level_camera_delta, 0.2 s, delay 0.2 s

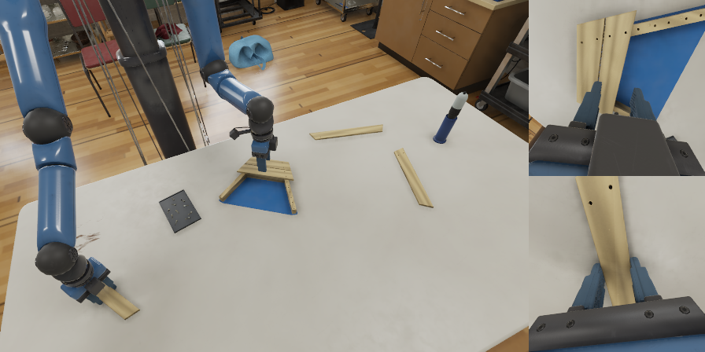R -498 820 285, 0 100 0, 52 0 85, 38. L -42 740 684, -1 100 0, -23 0 -97, 44. Base. Camera 832, -4 76 64, 100 6 0

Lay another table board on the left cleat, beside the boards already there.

R499485499500500500462 L500500500 B500500500
